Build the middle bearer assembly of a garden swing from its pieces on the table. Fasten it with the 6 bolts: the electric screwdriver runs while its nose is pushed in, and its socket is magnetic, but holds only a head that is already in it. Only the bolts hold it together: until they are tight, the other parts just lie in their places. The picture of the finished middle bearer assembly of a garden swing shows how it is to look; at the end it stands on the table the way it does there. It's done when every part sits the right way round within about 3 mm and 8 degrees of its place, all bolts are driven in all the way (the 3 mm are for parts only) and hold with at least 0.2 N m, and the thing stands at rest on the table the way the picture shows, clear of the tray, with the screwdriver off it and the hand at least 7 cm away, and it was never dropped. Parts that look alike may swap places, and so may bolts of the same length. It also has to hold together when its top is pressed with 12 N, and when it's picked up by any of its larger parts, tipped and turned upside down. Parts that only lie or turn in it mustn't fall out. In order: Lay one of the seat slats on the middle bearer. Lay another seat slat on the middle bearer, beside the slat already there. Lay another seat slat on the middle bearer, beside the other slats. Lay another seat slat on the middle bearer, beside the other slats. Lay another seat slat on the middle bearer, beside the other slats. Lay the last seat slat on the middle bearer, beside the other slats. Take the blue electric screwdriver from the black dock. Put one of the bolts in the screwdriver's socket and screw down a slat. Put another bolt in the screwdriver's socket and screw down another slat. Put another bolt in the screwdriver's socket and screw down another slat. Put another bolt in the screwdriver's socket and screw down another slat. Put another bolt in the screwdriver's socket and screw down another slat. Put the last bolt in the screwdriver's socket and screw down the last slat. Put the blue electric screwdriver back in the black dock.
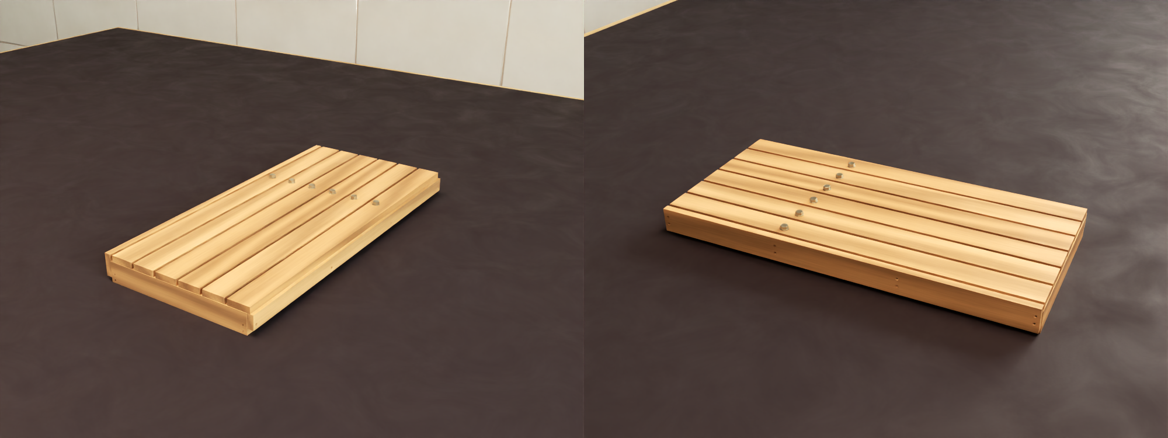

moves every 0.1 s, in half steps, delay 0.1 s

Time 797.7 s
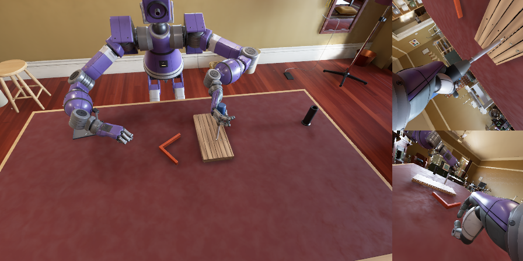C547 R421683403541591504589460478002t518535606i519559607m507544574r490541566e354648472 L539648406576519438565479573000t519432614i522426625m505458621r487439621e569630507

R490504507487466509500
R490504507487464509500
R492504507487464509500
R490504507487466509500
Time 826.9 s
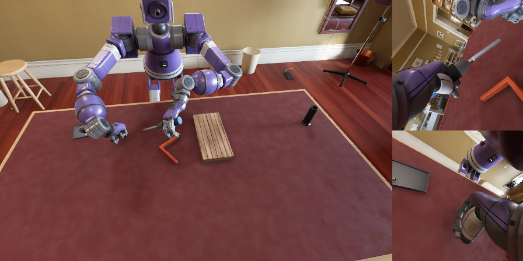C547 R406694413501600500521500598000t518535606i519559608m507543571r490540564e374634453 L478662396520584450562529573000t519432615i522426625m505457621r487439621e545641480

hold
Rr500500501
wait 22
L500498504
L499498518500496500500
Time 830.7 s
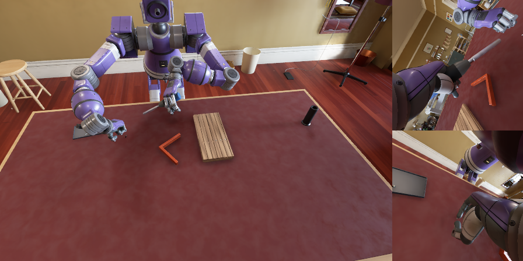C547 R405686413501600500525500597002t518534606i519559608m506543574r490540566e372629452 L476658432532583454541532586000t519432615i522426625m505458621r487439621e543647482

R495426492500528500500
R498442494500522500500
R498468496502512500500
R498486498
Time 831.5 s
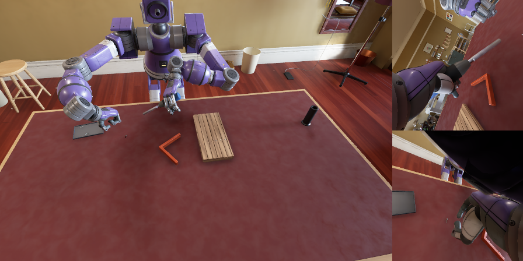C547 R404668411500600499545500589002t518534606i519559608m506543574r490540566e368620453 L476658432533583454541532586000t519432615i522426625m505458621r487439621e543648482

B499498503
B496492510
B493484521
B490477530
B487472537
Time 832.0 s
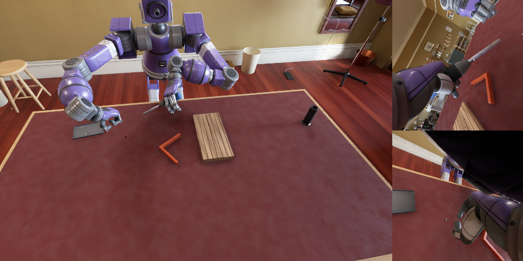C547 R405668411500600499542500591002t518534606i519559608m506543574r490540566e367620452 L477659433534583455538532587000t519432615i522426625m505458621r487439621e541648486

B485469541
B485468542
B486469541
B488472537
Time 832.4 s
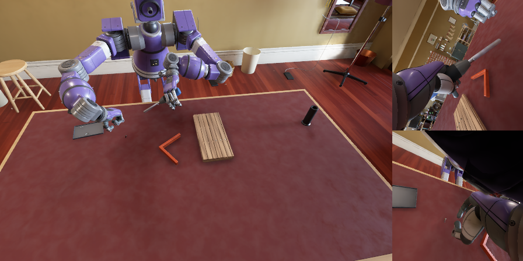C547 R408668411500600499531500595002t518534606i519559608m506543574r490540566e366620446 L476658442539583460527532591000t519432615i522426625m505458621r487439621e534648502

B489476532
B492482524
B495490513
hold
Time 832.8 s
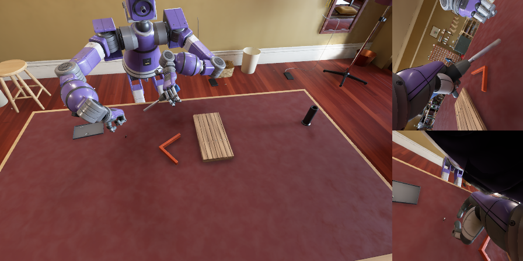C547 R410668410501600500521500598002t518534606i519559608m506543574r490540566e365620442 L475658448543583464518532593000t519432615i522426625m505458621r487439621e527648513

hold
R502500500
hold
hold
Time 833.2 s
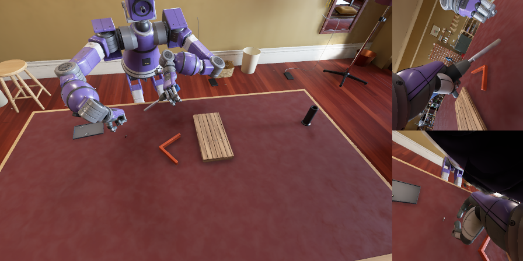C547 R411668410500600499521500598002t518534606i519559608m506543574r490540566e365620442 L476659448543583464517532593000t519432615i522426625m505458621r487439621e527648514

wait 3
Lt504475479
hold
hold
L498502500t503475480
L498510502
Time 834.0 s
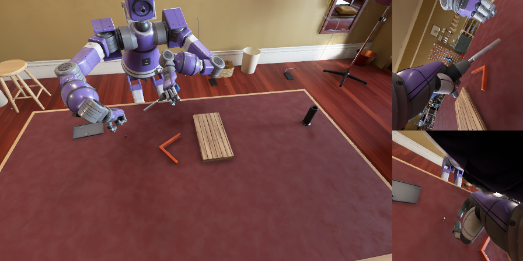C547 R411668410500600500521500598002t518534606i519559608m506543574r490540566e365620442 L475659448543583464517532593000t519432614i522426625m505458621r487439621e527648514

L498516502
L500516500
L502510500
hold
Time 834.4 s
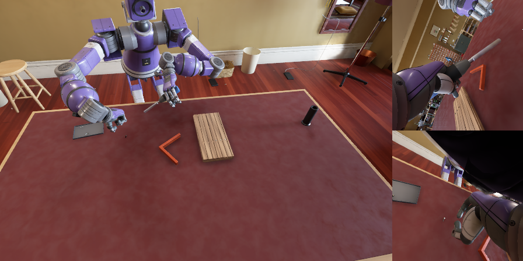C547 R411668410500600500521500598002t518534606i519559608m506543574r490540566e365620442 L475662448543583464517532593000t519432615i522426625m505458621r487439621e527649515

hold
hold
R500508500
R502524500
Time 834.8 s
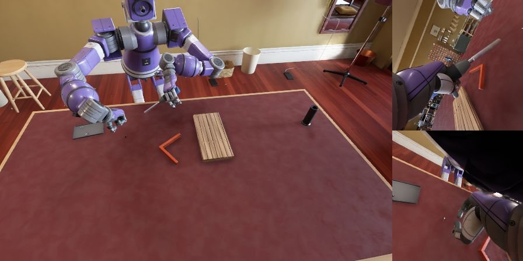C547 R411668410501600499521500598002t518534606i519559608m506543574r490540566e365620442 L475662448543583464517532593000t519432615i522426625m505458621r487439621e527649516

R504542500
R506560500
R506572502
R504572502
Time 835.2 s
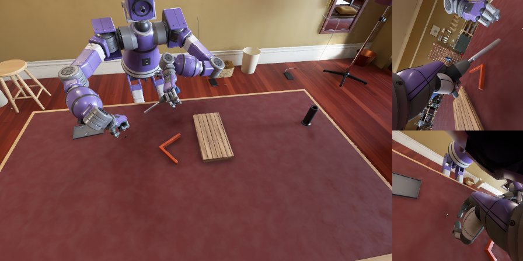C547 R412679410500600500521500598002t518534606i519559608m506543574r490540566e366625442 L475662448543583464517532593000t519432615i522426625m505458621r487439621e527649516

R502564502
R502544500498498500500
R502526500
hold
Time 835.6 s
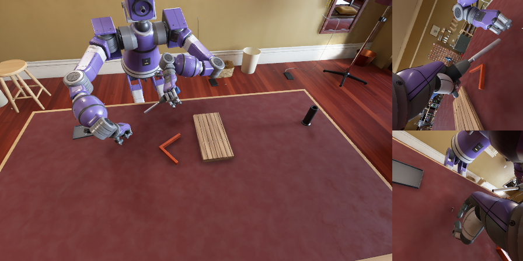C547 R413691410500600499520501598002t518534606i519559608m506543574r490540566e369631442 L475662448543583464517532593000t519432615i522426625m505458621r487439621e527649516

R500502500
hold
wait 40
L504498502500498500500
L514496501500494500500
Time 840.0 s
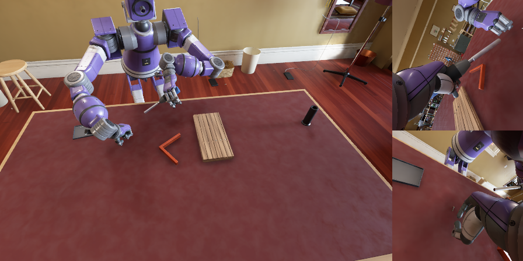C547 R413692410500600499520501598002t518534606i519559608m506543574r490540566e369632442 L475662448543583464517532593000t519432615i522426625m505458621r487439621e527649516

L526492502498488500500
L540488505498480500500
L551486506500476500500
L552484504500476500500
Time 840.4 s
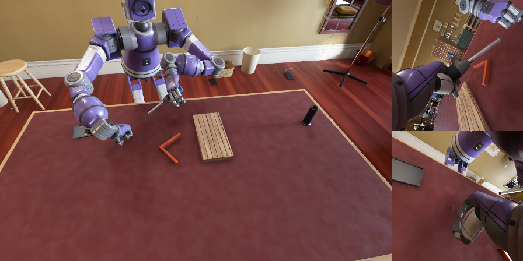C547 R413692410500600499520501598002t518534606i519559608m506543574r490540566e369632442 L481661449547582467509532594000t519432615i522426625m505458621r487439621e528649517

L544486503498480498500e510486505
L530490504498486498500
L516496503500490500500
L506498502
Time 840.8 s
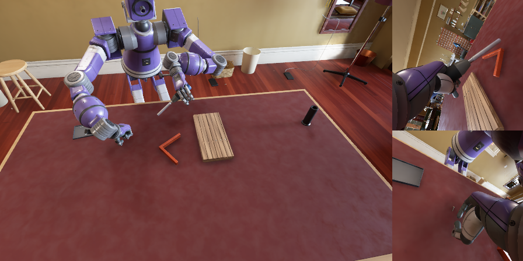C547 R413692410500600499520501598002t518534606i519559608m506543574r490540566e369632442 L491658450552581474495533594000t519432615i522426625m505458621r487439621e530647518

R500494500
R500480500e496484496
R502466496500506500500
R507460487500518500500
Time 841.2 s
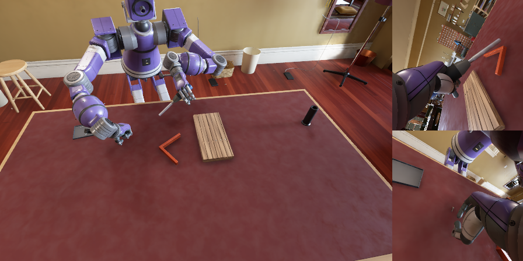C547 R413690410500600499520501598002t518534606i519559608m506543574r490540566e369630442 L492658450553581475493533594000t519432615i522426625m505458621r487439621e530647518

R511464481500528500500 L500498500
R514472477500534500500
R514480475500534500500
R512482477500534500500
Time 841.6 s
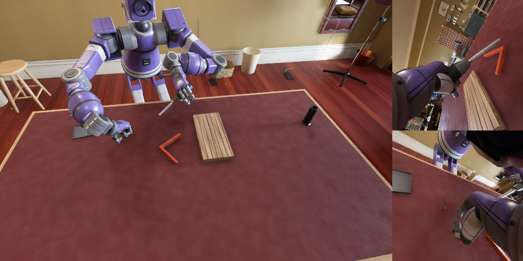C547 R415682406500600499538501592002t518534606i519559608m506543574r490540566e369627441 L492658450553581475493533594000t519432615i522426625m505458621r487439621e530647518

R512482477500536500500
R514482475500536498500
R516482477500534498500
R518480477500536500500
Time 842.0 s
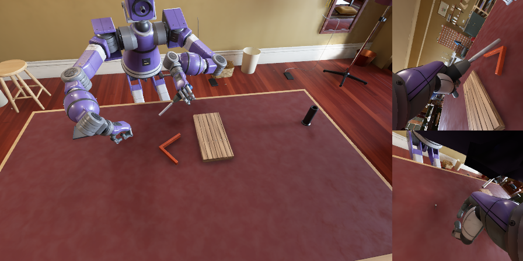C547 R418678401500600499561501579002t518534606i519559608m506543574r490540566e369626441 L492658450553581475493533594000t519432615i522426625m505458621r487439621e530647518

R516480475500536500500e494484500
R514480477498534500500
R512480479498534500500
R510480479500536498500
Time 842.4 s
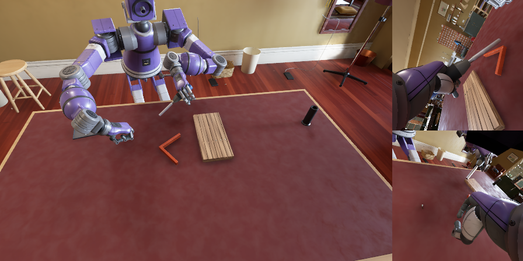C547 R422674395499600499580501559002t518534606i519559608m506543574r490540566e368623441 L492658450553581475493533594000t519432615i522426625m505458621r487439621e530647518

R510482477500536498500
R512482475500534500500
R512482475500532500500
R511486481498526500500
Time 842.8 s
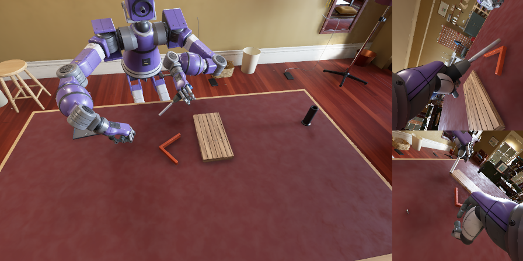C547 R424670390500600500593501536002t518534606i519559608m506543574r490540566e366622441 L492658450553581475493533594000t519432615i522426625m505458621r487439621e530647518

R507490487498518500500
hold
R502498500500502500500 Lt503474479
R500500500
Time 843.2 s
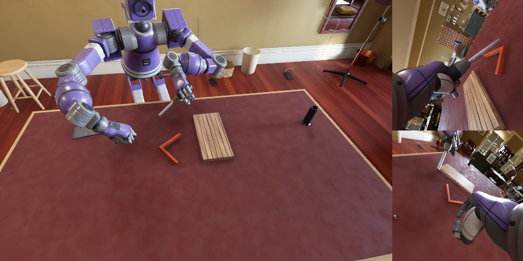C547 R426668387499600499598501522002t518534606i519559608m506543574r490540566e366621441 L492658450553581475493533594000t519432615i522426625m505458621r487439621e530647518

hold
hold
hold
B499503497
B496509490
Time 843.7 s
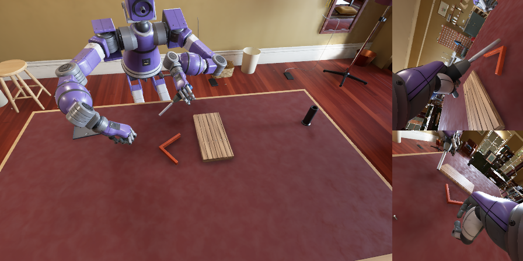C547 R426668387499600499598501522002t518534606i519559608m506543574r490540566e366621441 L492658450553581475493533594000t519432615i522426625m505458621r487439621e530647518

B492516482
B489522475
B488527470
B487530466
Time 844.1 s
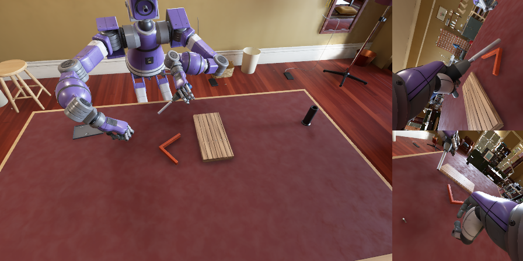C547 R421668394499600499599501516002t518534606i519559608m506543574r490540566e365621449 L491658452551581472499533594000t519432615i522426625m505458621r487439621e532647518

B485532463
B484534462
Li499510499 B486532464
B487529467
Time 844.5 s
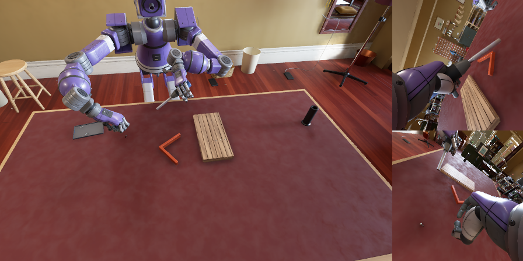C547 R414667406499600499600501505002t518534606i519559608m506543574r490540566e364621467 L490658457548581466510533594000t519432615i522426625m505458621r487439621e538647517

B489525472
B492518479
B494512486
B497505494
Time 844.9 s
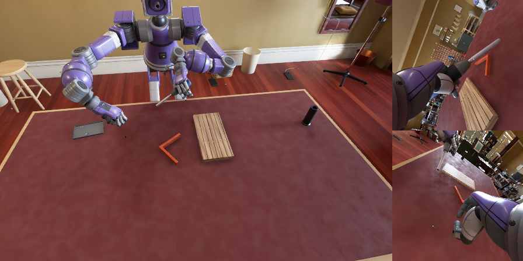C547 R409667415499600499600501497002t518534606i519559608m506543574r490540566e364621481 L489658459545581463517533593000t519432615i521425625m505458621r487439621e542647515

hold
hold
hold
hold
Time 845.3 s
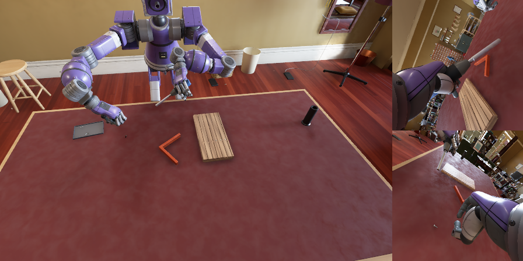C547 R409668415499600499600501496002t518534606i519559608m506543574r490540566e364621483 L489658459544581463518533593000t519432615i521425625m505458621r487439621e543647515

hold
hold
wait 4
R500504500 L500500500
R498518500 L500508500
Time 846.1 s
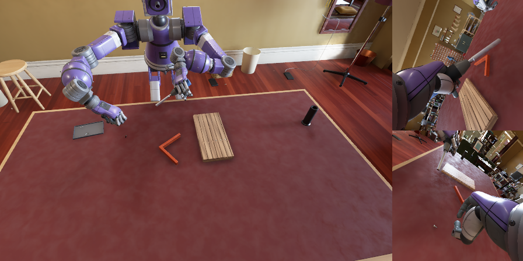C547 R409668415499600499600501496002t518534606i519559608m506543574r490540566e364621483 L489658459544581463518533593000t519432615i521425625m505458621r487439621e543647515

R496536500 L500516502
R496558500 L500516502
R498574498500502500500 L500512500
R496578500 L500508500
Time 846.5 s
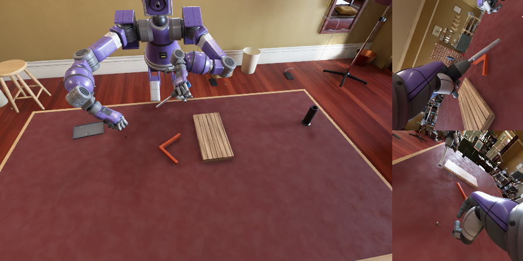C547 R408678415499600499600501496002t518534606i519559608m506543574r490540566e365625483 L489662459544581463517533593000t519432615i521425625m505458621r487439621e543649516

R496566500
R496550502
R496530502
R496514500
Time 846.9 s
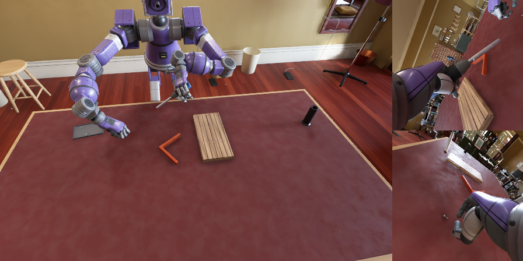C547 R407691415499600500600501495002t518534606i519559608m506543574r490540566e367632483 L489663459544581463517533593000t519432615i521425625m505458621r487439621e543649517

hold
hold
hold
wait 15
R505502508500502500500
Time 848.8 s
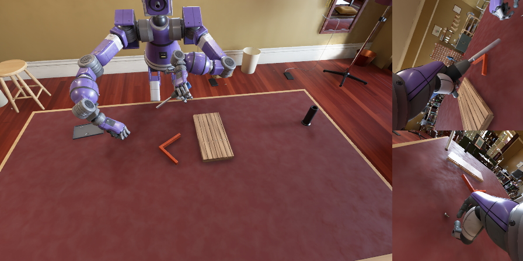C547 R407692415499600499600501495002t518534606i519559608m506543574r490540566e367633484 L489662459544581463518533593000t519432615i521425625m505458621r487439621e543649517

R509508517e479498510
R514516521500502500500
R518518521
R513522517500502500500
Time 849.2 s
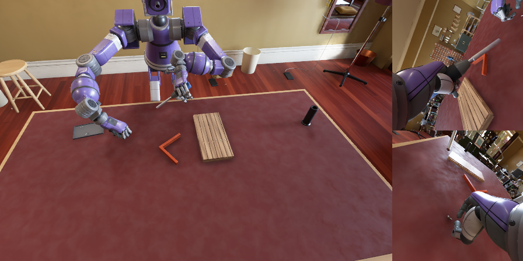C547 R409694418499600499600501494002t518534606i519559608m506543574r490540566e364633485 L489662459544581463518533593000t519432615i521425625m505458621r487439621e543649517

R507522508
R502518502
R502514502
R500512502
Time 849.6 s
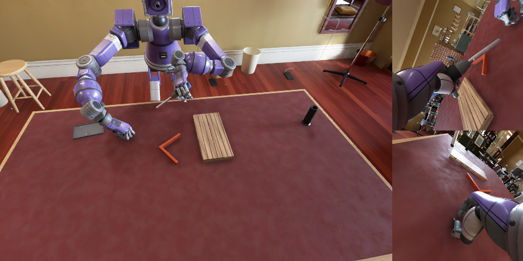C547 R411698420499600499600501493002t518534606i519559608m506543574r490540566e363635486 L489662459544581463518533593000t519432615i521425625m505458621r487439621e543649517

R500510500
R500510500
Ri499501501
hold
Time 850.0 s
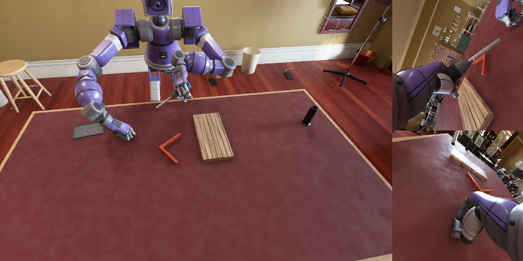C547 R411699421499600499600501493002t518534606i519558607m506543574r490540566e363636486 L489662459544581463518533593000t519432615i521425625m505458621r487439621e543649517

Rt500502500i500500501
Rt500502499i500499500m500500499r500500499 Lt502474478
Rt500504498i500497499m501500497r500500497
Rt500505498i500496499
Rm500500497r500500497 Lt503475479
Rt500503499i500497500m500500497r500500497
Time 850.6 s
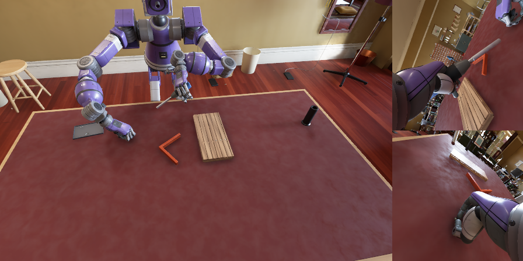C547 R411700421499600499600501493000t518538604i519556605m507543572r490540564e363636486 L489662459544581463517533593000t518432614i521425625m505458621r487439621e543649517

Rm500500497r500500497
Rt500503499i500497500m500500497r500500497
Rt500502500i500498501m500500497r500501497
Rt500501500i500499501m500500497
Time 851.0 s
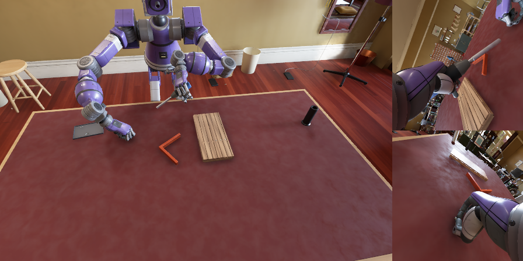C547 R411700421499600499600501493000t518540604i519555605m507543568r490540560e363636486 L489662459544581463518533593000t518432614i521425625m505458621r487439621e543649517

Ri500500501m500501498
Rt500500501m500501500r500501500
Rt500502499i500498500r500500501 Lt503475480
Rt501504498i501496499r500501500
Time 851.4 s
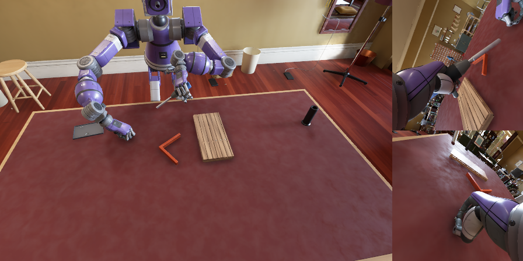C547 R411700420499600499600501493000t518540605i519554606m507544565r490542558e363636486 L489662459544581463518533593000t518432614i521425625m505458621r487439621e543649517

Rt500502499i500498500
hold
Rt500503499i500497500m500500499
Rt501504498r500500499
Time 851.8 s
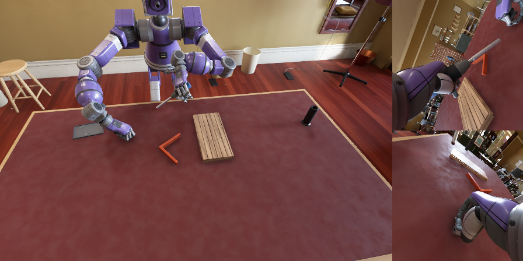C547 R411700421499600499600501493000t518540605i519554606m507544566r490542558e363636486 L489662459544581463518533593000t519432614i521425625m505458621r487439621e543649517

R496506500t501505498i501496499m500501498
R496504500r500500498
R496500500m500501498
R498496502m500500499
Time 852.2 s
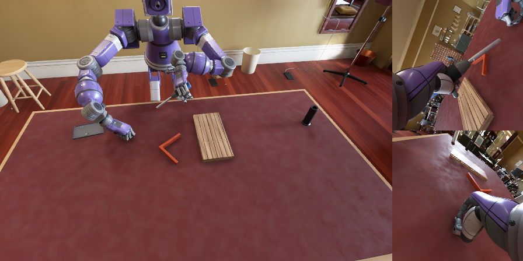C547 R411700420499600499600501493000t518540605i520554606m507545564r490542557e363636486 L489662459544581463518533593000t519432614i521425625m505458621r487439621e543649517

R498490502i500495498r499501500
R498482500t500504498
R500476500
R500476500
